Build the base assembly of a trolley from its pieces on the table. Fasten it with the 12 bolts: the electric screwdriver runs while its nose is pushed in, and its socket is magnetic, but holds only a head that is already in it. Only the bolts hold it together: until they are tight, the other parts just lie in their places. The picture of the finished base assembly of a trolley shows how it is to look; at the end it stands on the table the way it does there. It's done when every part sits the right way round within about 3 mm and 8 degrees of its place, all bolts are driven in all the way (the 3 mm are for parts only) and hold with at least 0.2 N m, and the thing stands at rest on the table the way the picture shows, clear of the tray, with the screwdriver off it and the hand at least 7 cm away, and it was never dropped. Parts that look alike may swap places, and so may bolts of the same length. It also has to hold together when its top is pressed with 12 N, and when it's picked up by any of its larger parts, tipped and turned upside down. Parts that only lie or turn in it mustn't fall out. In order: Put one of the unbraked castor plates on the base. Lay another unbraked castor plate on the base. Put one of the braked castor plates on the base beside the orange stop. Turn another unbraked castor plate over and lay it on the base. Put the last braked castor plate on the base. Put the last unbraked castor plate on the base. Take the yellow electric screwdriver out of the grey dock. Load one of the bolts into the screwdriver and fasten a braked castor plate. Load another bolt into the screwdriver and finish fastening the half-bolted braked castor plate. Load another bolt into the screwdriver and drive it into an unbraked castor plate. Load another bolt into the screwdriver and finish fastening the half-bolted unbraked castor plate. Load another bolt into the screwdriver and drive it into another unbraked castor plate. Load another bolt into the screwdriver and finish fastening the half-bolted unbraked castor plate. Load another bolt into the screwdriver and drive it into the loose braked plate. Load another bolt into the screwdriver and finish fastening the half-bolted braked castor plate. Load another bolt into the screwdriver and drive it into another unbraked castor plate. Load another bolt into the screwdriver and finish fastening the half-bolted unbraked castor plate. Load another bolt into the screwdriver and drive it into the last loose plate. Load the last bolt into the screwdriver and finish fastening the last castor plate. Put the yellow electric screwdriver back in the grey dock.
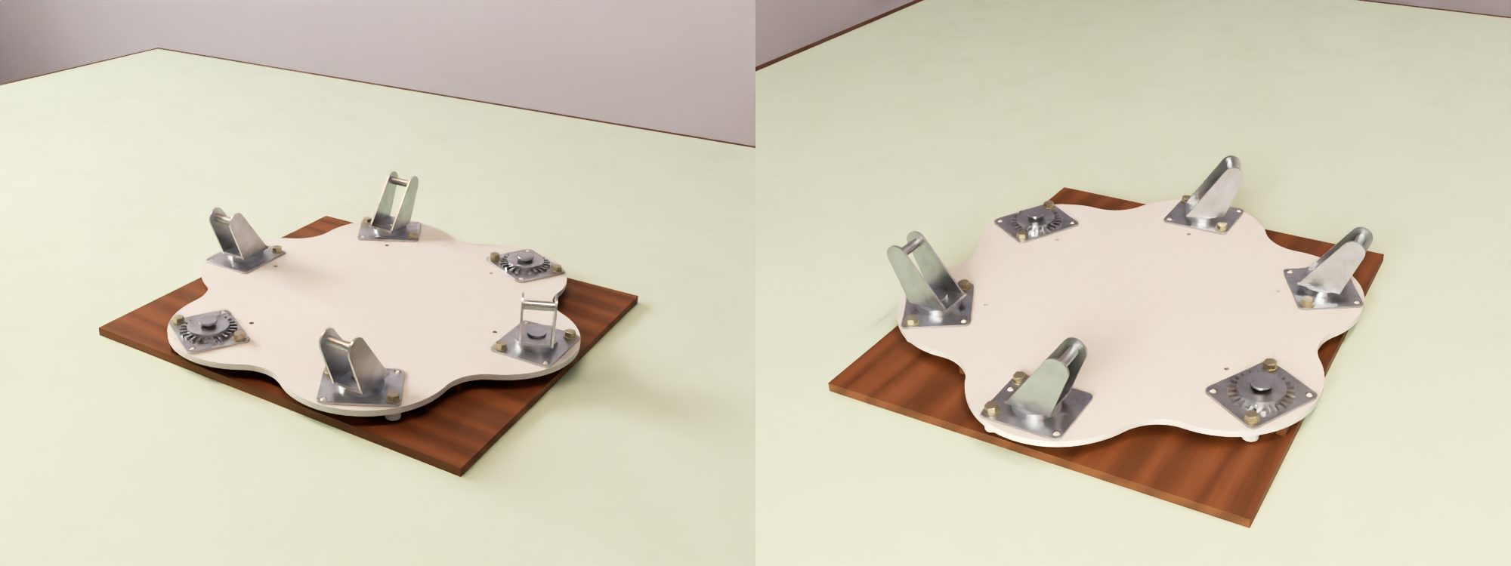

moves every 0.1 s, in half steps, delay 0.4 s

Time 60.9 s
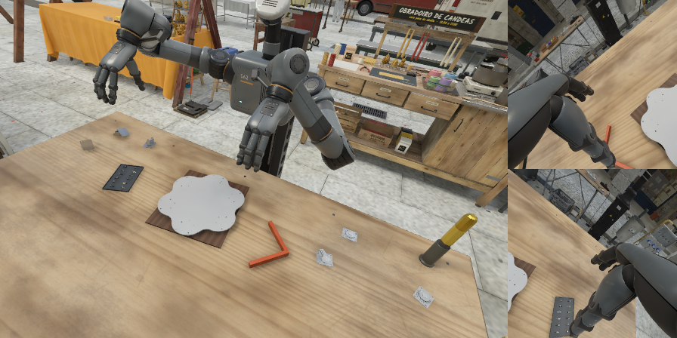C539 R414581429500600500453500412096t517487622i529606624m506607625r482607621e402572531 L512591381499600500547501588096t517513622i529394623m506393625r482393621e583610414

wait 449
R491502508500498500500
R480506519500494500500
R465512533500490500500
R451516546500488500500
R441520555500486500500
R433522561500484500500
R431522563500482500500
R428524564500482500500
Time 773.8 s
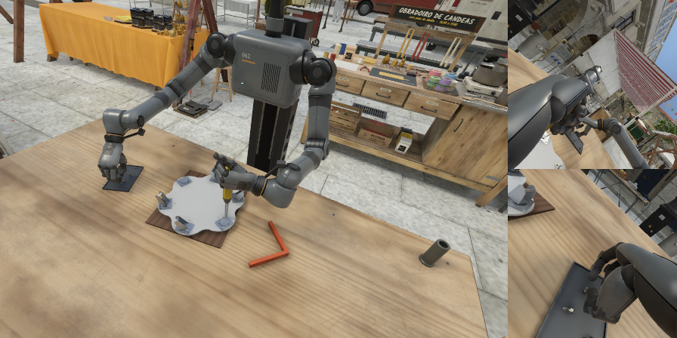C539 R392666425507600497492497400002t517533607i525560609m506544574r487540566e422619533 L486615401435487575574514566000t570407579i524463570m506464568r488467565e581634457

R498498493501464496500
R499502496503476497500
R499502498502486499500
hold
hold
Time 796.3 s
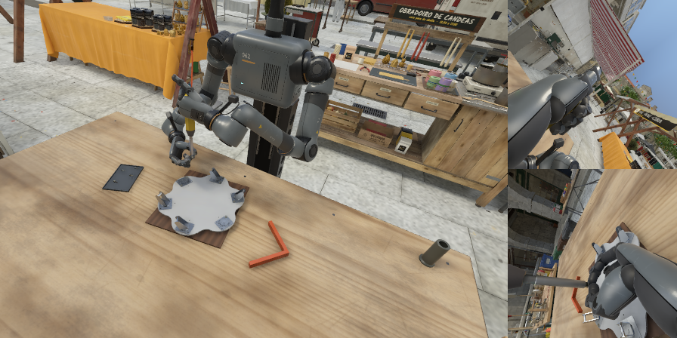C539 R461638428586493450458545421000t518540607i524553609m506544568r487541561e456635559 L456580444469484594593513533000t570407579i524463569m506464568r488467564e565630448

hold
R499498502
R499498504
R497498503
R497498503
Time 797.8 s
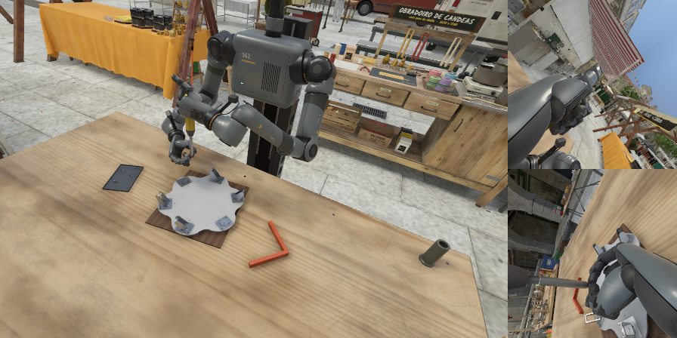C539 R461637428586492449457544421000t517540607i524553609m506544568r487541561e457635560 L456580444469485594593513533000t570407579i524463569m506464568r488467564e564630448

R499500504
R499502504499502502500
R499502502499510502500
R501500502500514500500
R503500503500516500500
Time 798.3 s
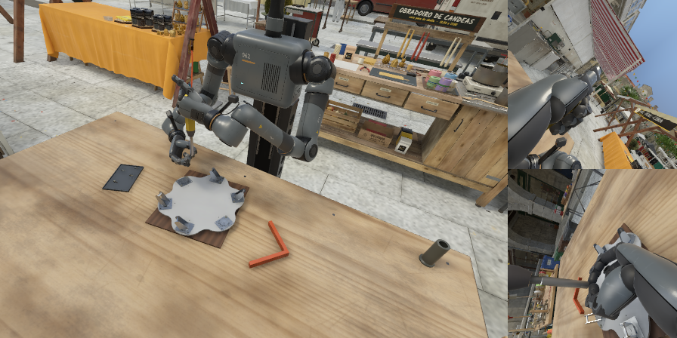C539 R461637428586492449457544421000t518540607i524553609m506544568r487541561e457635559 L456580443469485594593513533000t570407579i524463569m506464568r488467564e565630448

hold
R500500500500498500500
R499500498501488498500
R499500498501484498500
R498500499500484500500e459494490
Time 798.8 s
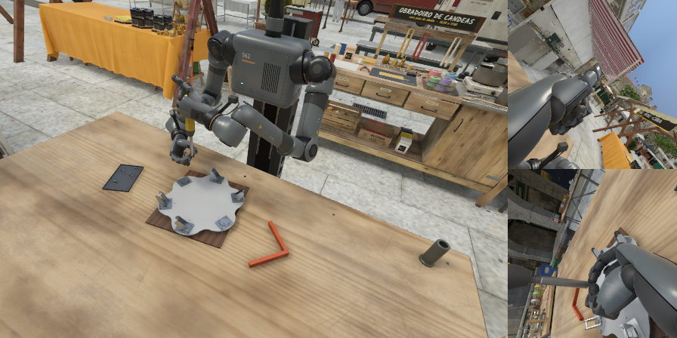C539 R461637428581493441450544425000t518540607i524553609m506544568r487541561e462635562 L456580444469484594593513533000t570407579i524463569m506464568r488467564e565630448

R500500500500484500500
R500500500500484500500
R500500500500484500500
R498500499500486500500
hold
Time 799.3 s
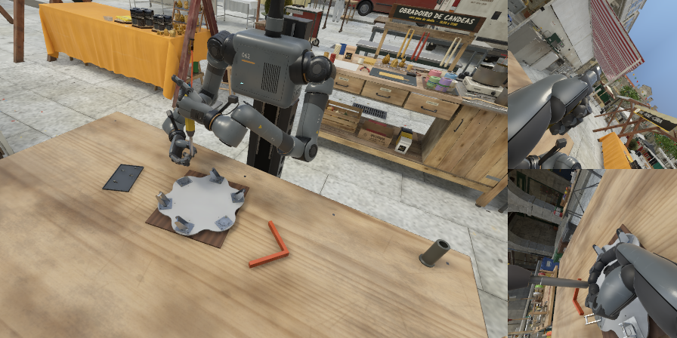C539 R461637428586492449457544421000t518540607i524553609m506544568r487541561e456634560 L456580443469484594593513533000t570407579i524463569m506464568r488467564e565630448

R500498500
hold
hold
R502502501
R502504501
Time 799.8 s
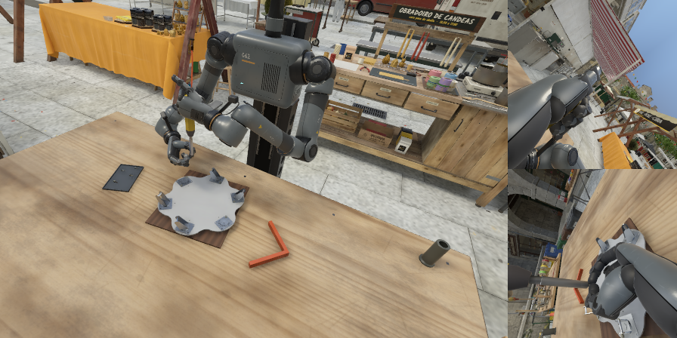C539 R461637428591492460467544416000t518540607i524553609m506544568r487541561e450633556 L456580443469484594593513533000t570407579i524463569m506464568r488467564e565630448

R500508500
R499510502
R501510502
R502508501t501504498i500497498
R500506500i500497499m500500499
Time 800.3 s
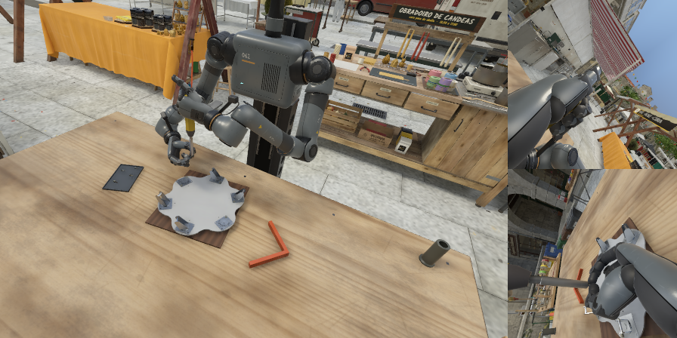C539 R461637429591492460467544416000t518540607i524553609m506544568r487541561e450633556 L456580443469484594593513533000t569407579i524463569m506464568r488467564e565630448

R500504500t501504498r500501499
R500500500i500496498m500500498r500501498
Rt501505498i500496498m500500498
Rt501506497i500495497m500500497r500501498
Rm500501498r500501498
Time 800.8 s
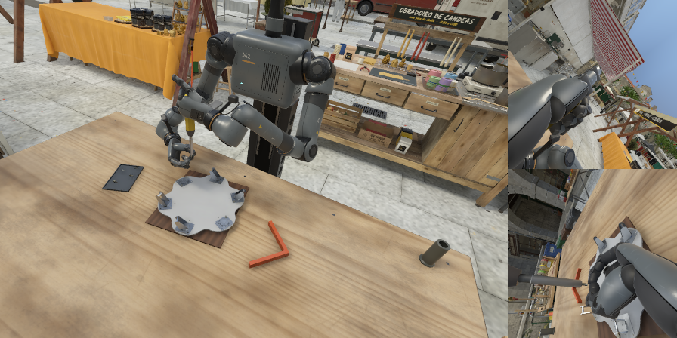C539 R461640429591492460467544416000t518542606i524551608m506544568r487541561e450634556 L456580444469484594593513533000t569407579i524463569m506464568r488467564e564630448

Rm500501498
hold
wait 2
Rr500500499
hold
hold
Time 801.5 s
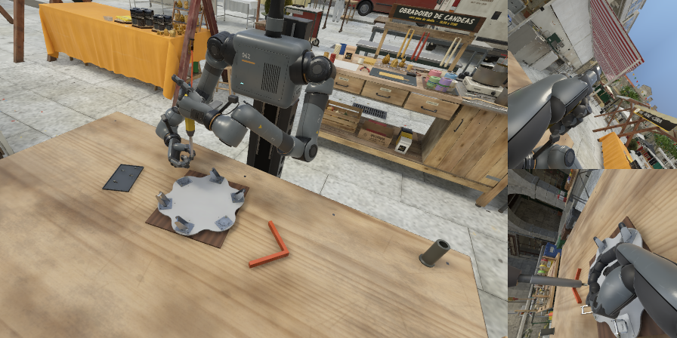C539 R461640429591492460467544416000t518542606i524551608m506545564r486543557e450634556 L456580444469484594593513533000t569407579i524463569m506464568r488467564e564630448

hold
hold
hold
hold
hold
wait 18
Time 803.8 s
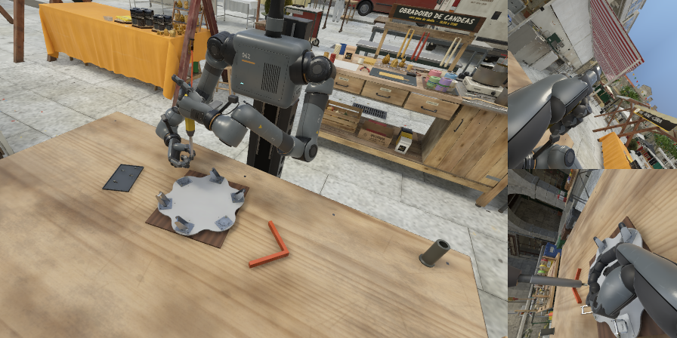C539 R461640429591492460467544417000t518542606i524551608m506545564r486543556e450634556 L456580444469484594593513533000t569407579i524463569m506464568r488467564e564630448

hold
hold
hold
hold
hold
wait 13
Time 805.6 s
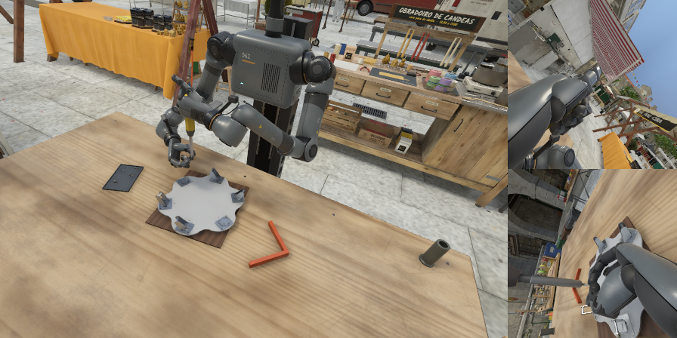C539 R461640429591492460467544417000t518542606i524551608m506545564r486543556e450634556 L456580444469484594593513533000t569407579i524463569m506464568r488467564e564630448

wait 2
Rt501502499i500498499m500499503r500499503
Rt500495500i500505500m500498507r500499505
Rt500491501i501508501m500501508r500497507
Ri501508501m500500506r500498507
Rm500500505r500499505
Rr500500503
hold
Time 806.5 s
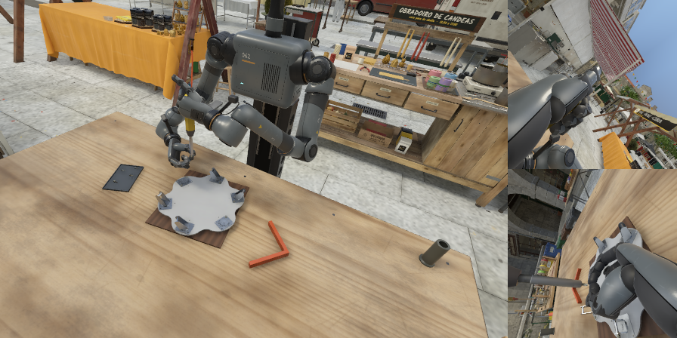C539 R461640429591492460467544417000t518540606i525553608m506543569r487542560e450634556 L456580444469484594593513533000t569407579i524463569m506464568r488467564e564630448

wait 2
R497502503 L502496501
R485510508 L504486493
R469520513501498502500t500499500 L510480482498498499500
R452526515503488509500 L521490465498494499500
R445528510505476518500 L533504447498492499500
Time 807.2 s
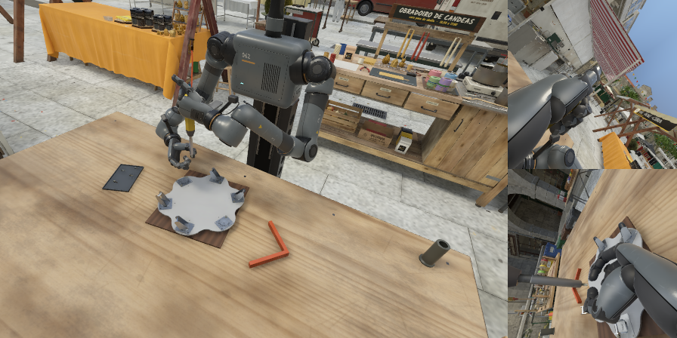C539 R461640429591492460467544417002t517533607i525560609m506544575r487540566e450634556 L456580444469484594593513533000t569407579i524463569m506464568r488467564e564630448

R447518503507466525500 L540516431500490500500
R451508497507460531500 L545520420500490500500
R454504494506456535500 L549520415498490499500i500499495
R457504495503456537500 L548518412498488499500
R459502496499456537500 L547518414498488499500
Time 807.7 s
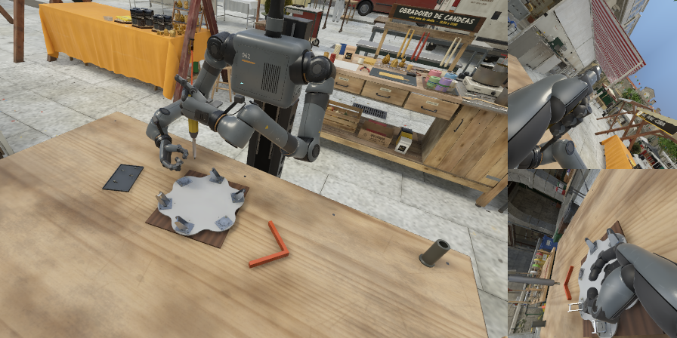C539 R450646432596502471474544414003t517532607i525560609m506544575r487540566e439630551 L462579434465485592592513537000t569407579i524463569m506464568r488467564e568629446

R461502497495456536500 L548520416498488499500
R462504495493456536500 L547522416498488499500
R462504495491456535500 L543528419498490499500
R463504497488456534500 L538534430498492499500
R465504500484458533500 L529540446498492499500
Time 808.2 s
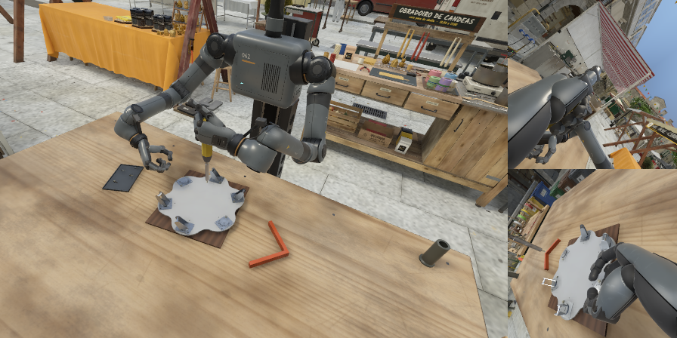C539 R439648432595531508494541409003t517532607i525560609m506544575r487540566e425622536 L473584412455485588587513547000t569407579i524463569m506464568r488467564e573628443

R465504500480456532500 L518552468
R465504500478456531500 L508562486r500497494
R465504500477458528500 L503558497
R464506502475458526500 L500548500
R464506502472456523500 L499536502
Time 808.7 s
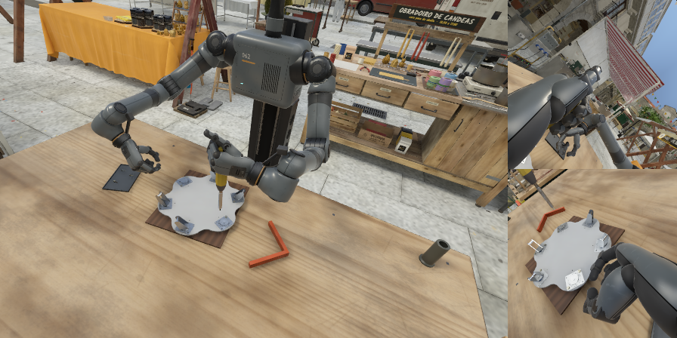C539 R428651432570561538520534408003t517532607i525560609m506544575r487540566e418612520 L484593391447485583583513555000t569406579i524463569m506464568r488467564e575625440

R463506503471456520500 L499522502
R465506504469456518500 L499510502
R463508505468456515500
R463508505467456513500 L502498501
R462508507465456510500
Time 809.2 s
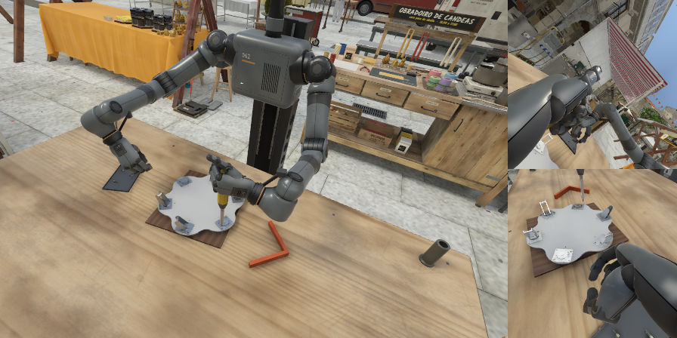C539 R415654432530586541554520418003t517532607i525560609m506544575r487540566e416606514 L485609389446485583582513555000t569406579i524463569m506464568r488468564e573626441

R462514507467458507500
R462520507467460505500
R467526507470464501500
R474530504477472499500 L499498502
R485530502487484500500
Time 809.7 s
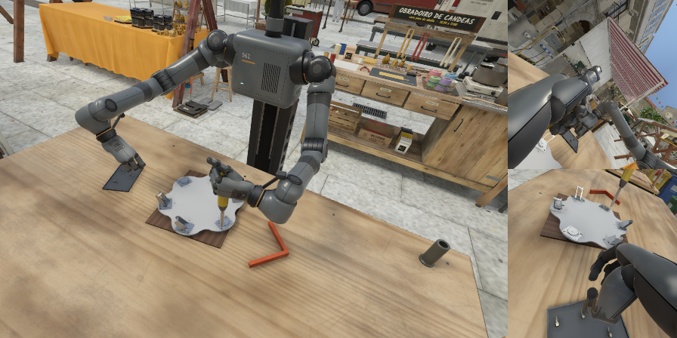C539 R405656433507598521580507440003t517532607i525560609m506544575r487540566e415605515 L485610389446485583582513555000t569406579i524463569m506464568r488468564e573626441

R496526501496494501500
R499514502
hold
hold
hold
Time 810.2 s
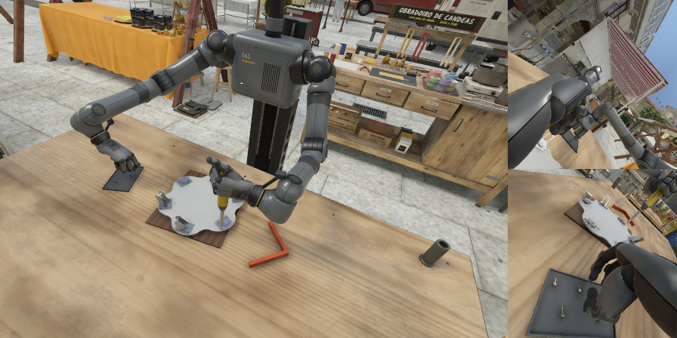C539 R397663433503600499593497464003t517532607i525560609m506544575r487540566e415605514 L485610389446485583582513555000t569406579i524463569m506464568r488468564e573626441

hold
hold
hold
hold
hold
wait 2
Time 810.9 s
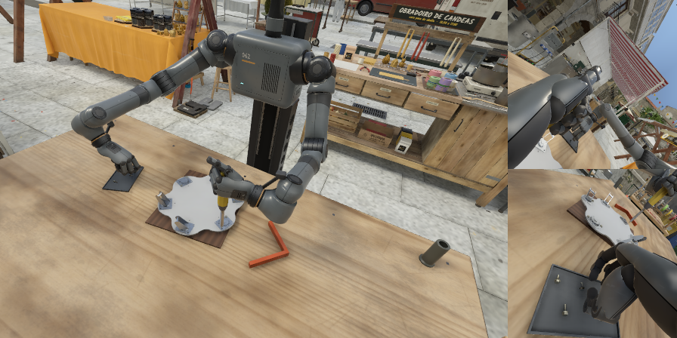C539 R396665433503600499594497465003t517532607i525560609m506544575r487540566e416606513 L485610389446485583582513555000t569406579i524463569m506464568r488468564e573626441

hold
L502502501
L502504501
L502504501
hold
L499502502
L499502502
L501502502
L502502501
hold
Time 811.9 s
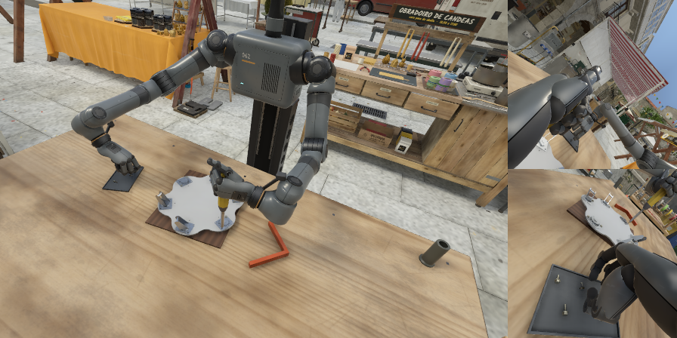C539 R396665433503600499594497465003t517532607i525560609m506544575r487540566e416606513 L485611389446485583582513555000t569406579i524463569m506464568r488468564e573626441

hold
L499498502
hold
hold
hold
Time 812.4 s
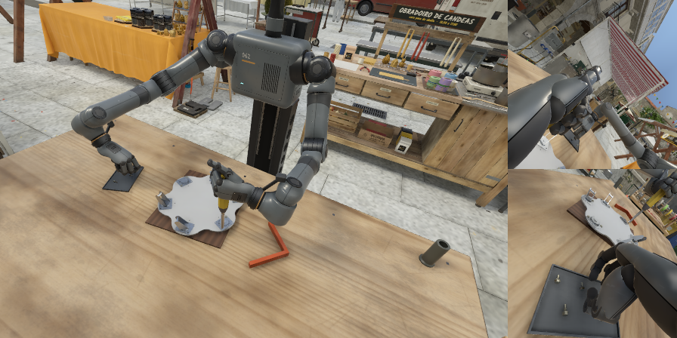C539 R396665433503600499594497465003t517532607i525560609m506544575r487540566e416606513 L486612389446485583582513555000t569406579i524463569m506464568r488468564e573626441

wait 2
L500500500
L500506500
L499508502
L499510502
L502512501
L500512500
R501502498 L501510498
hold
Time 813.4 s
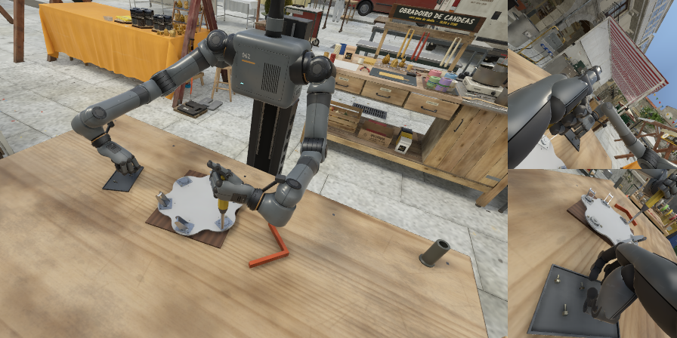C539 R396665433503600499594497465003t517532607i525560609m506544575r487540566e416606513 L485613389446485583582513555000t569406579i524463569m506464568r488468564e573626442

hold
L501508498
hold
hold
hold
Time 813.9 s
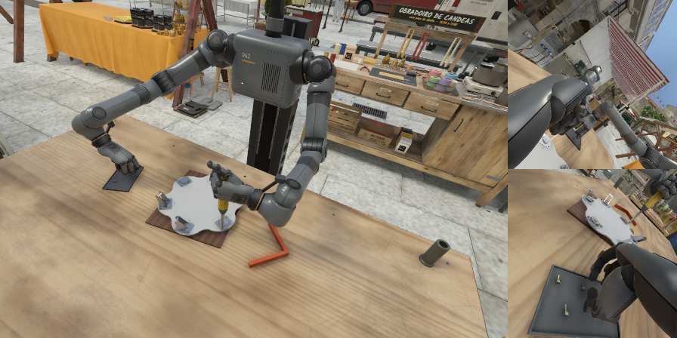C539 R397665434503600498594497465003t517532607i525560609m506544575r487540566e416606513 L485614390446486583582514555000t569406579i524463569m506464568r488468564e573626441

L501508498e489506507
L501510498
hold
L501510498
hold
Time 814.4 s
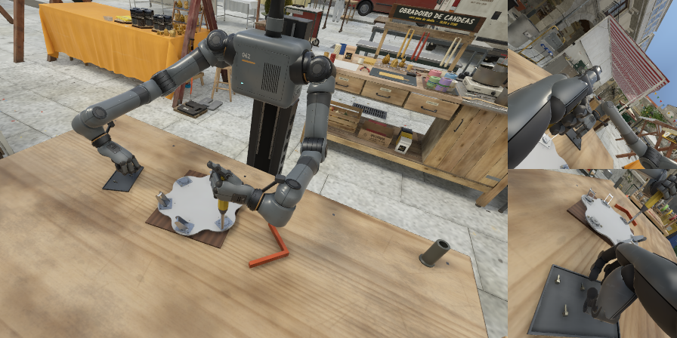C539 R397665433503600498594497465003t517532607i525560609m506544575r487540566e416606513 L485614390446486583582514555000t569406579i524463569m506464568r488468564e572627442

L501512496
hold
hold
hold
L502510499
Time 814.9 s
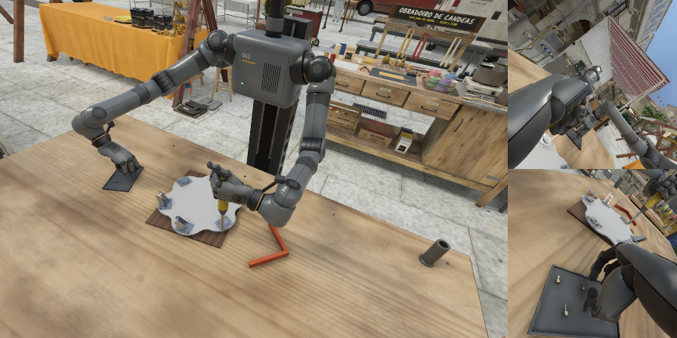C539 R397665434503600498594497465003t517532607i525560609m506544575r487540566e416606513 L485614390446487583582514555000t569406579i524463569m506464568r488468564e571627442

hold
hold
L501512496
hold
hold
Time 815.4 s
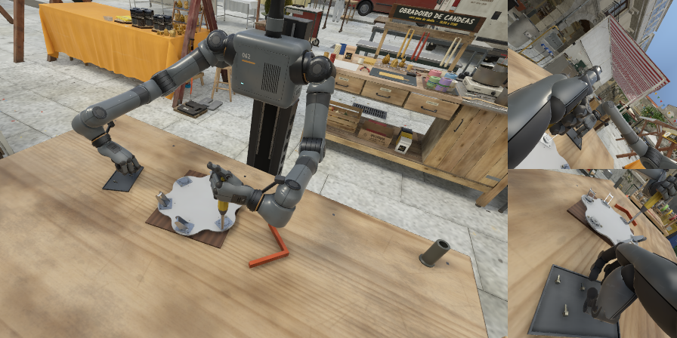C539 R397665434503600498594497465003t517532607i525560609m506544575r487540566e416606513 L485615390446487583582514555000t569406579i524463569m506464568r488468564e571627442

hold
hold
hold
L501512498
hold
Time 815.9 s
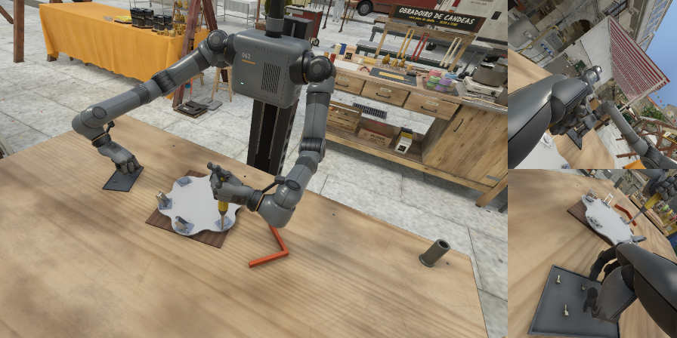C539 R397665434503600498594497465003t517532607i525560609m506544575r487540566e416606513 L485615390446487583582514555000t569406579i524463569m506464568r488468564e571627442

hold
hold
hold
Lm500498493
hold
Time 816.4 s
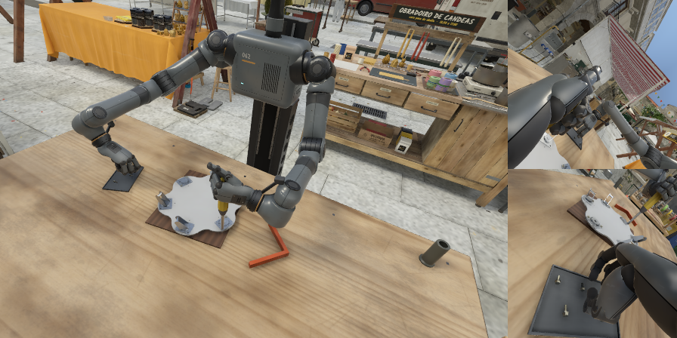C539 R397665434503600498594497465003t517532607i525560609m506544575r487540566e416606513 L485615390446487583582514555000t569406579i524463569m506464568r488468564e571627442

hold
R500506500
R501514504500498500500
R501518504
R499516502
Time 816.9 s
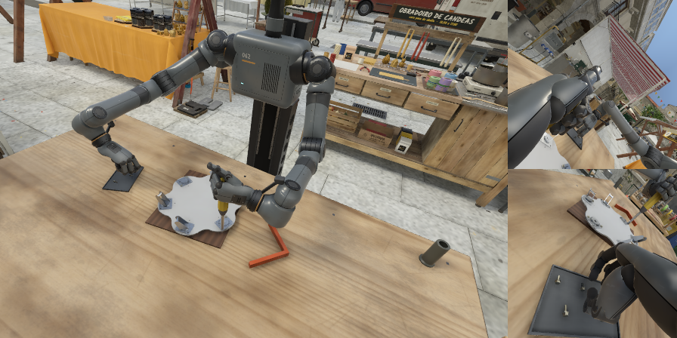C539 R397665434503600498594497465003t517532607i525560609m506544575r487540566e416606513 L485615390446487583582514555000t570407579i524463569m506465568r488468564e571627442

R500512500
R500510500
R500510500
R501510498
R501508498
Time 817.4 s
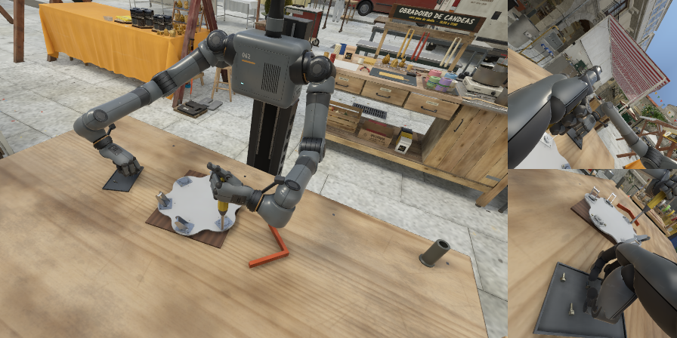C539 R397668435503600498594497466003t517532607i525560609m506544575r487540566e416607514 L485615390446487583582514555000t570407579i524463569m506465568r488468564e571627442

hold
hold
hold
hold
Rt500502500i500499500
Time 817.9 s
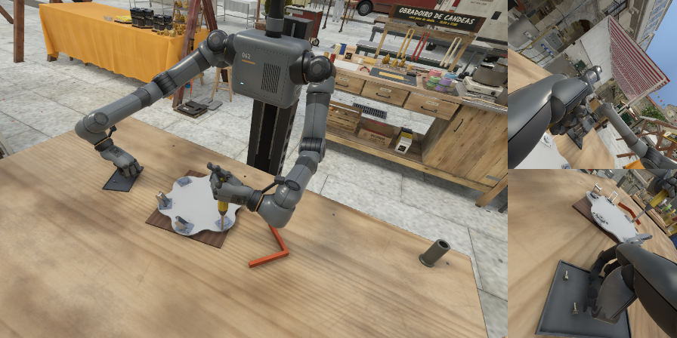C539 R397671435503600498594497466003t517532607i525560609m506544575r487540566e417607513 L485615390446487583582514555000t570407579i524463569m506465568r488468564e571627442

hold
Rt500504499i500497499m500500497r500501498
R499502498r500500497
Rm500500497r500500497
Rt500502500i500498500m500500497r500500497
Ri500498500m500500497r500500497
Rm500500497r500500497
Rt500501500i500499500m500500497r500501498
Rt500502499i500498499
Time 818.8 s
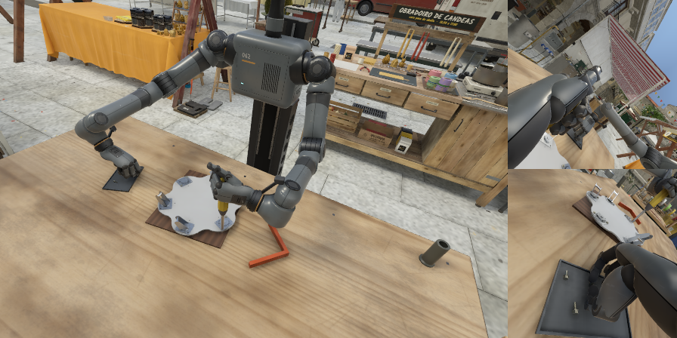C539 R397671435503600498594497466000t517536606i525557608m506544572r487540563e417607513 L485615390446487583582514555000t570407579i524463569m506465568r488468564e571627442

Rm500500498r500501499
Rr500501499
Rt500502500i500499500
hold
hold
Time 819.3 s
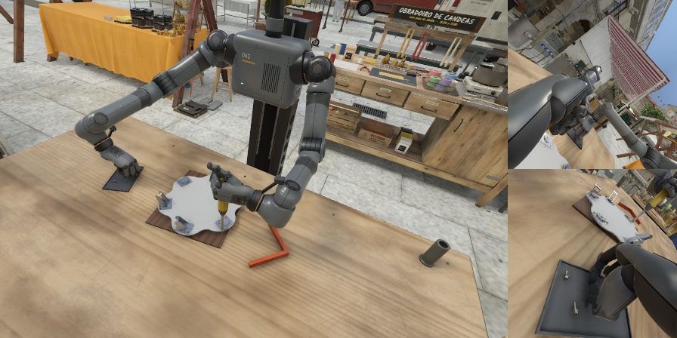C539 R397671435503600498594497466000t517538606i525554607m506544567r487541560e417607513 L485615390446487583582514555000t570407579i524463569m506465568r488468564e571627442

Ri500498499
hold
hold
Rt501502499
hold
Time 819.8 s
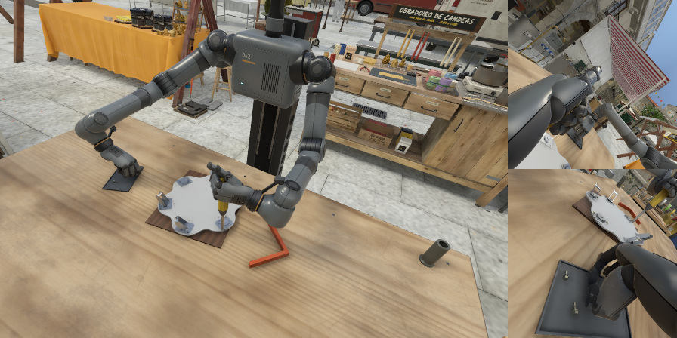C539 R397671435503600498594497466000t517539607i525554608m506544566r487542559e417607513 L485615390446487583582514555000t570407579i524463569m506465568r488468564e571627442

hold
R499500498502502501500
R499496498502510499500i500498500
R497496497501518498500t500501499m500500501
R493498496500526500500r500500501
R494500494500532500500t500502499
R495500496498536499500m500500501r500499501
R497500497498536499500e497510543
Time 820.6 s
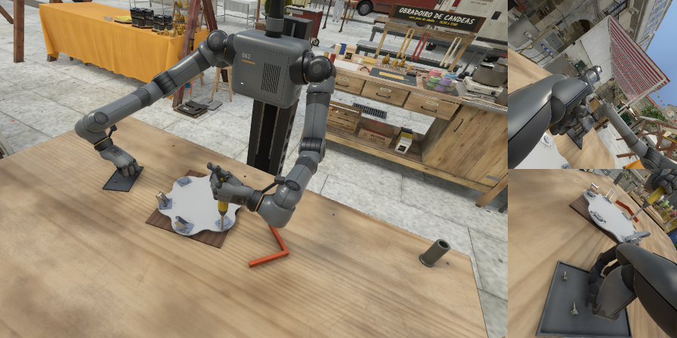C539 R396670435503600499592497461000t517539607i525554608m506544566r487542559e417607513 L485615390446487583582514555000t570407579i524463569m506465568r488468564e571627442

R496500499500536500500
R499502498500536500500t501502500r500500501
R499502498500536500500
R501502498500536500500m500500501
R499502498500536500500
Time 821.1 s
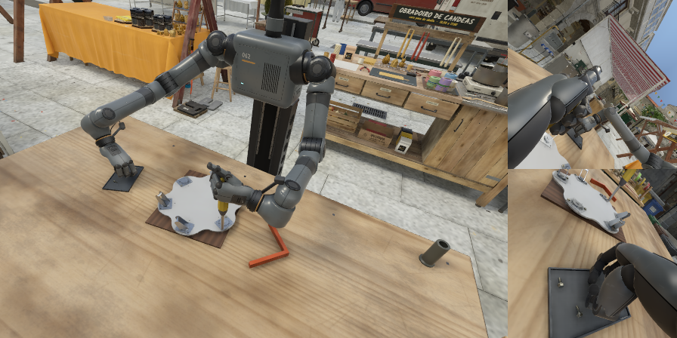C539 R395670434503600498575497434000t517539607i525554609m506544568r487541560e416610523 L485615390446487583582514555000t570407579i524463569m506465568r488468564e571627442

R499502498500536500500i500498499
R499502498500536500500t500502499
R498502499500536500500 L503512497
R499500498499536502500
R501500498499536502500
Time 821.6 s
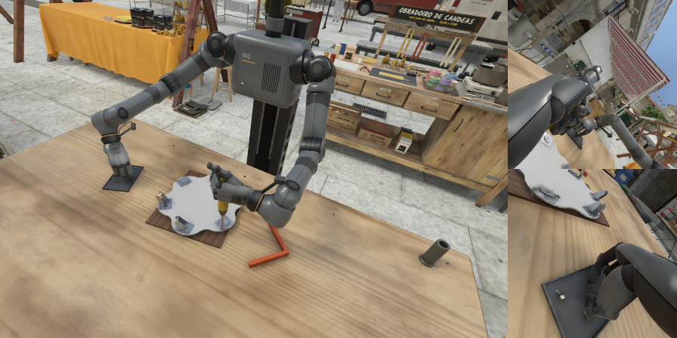C539 R395670434502600497548497412000t518539607i525554609m506544569r487541561e418614532 L485615390446487583582514555000t570407579i524463569m506465568r488468564e571627442

R501502498500536500500
R501502498500536500500
R499502498500536500500
R499502498500536500500
R499500496500536500500
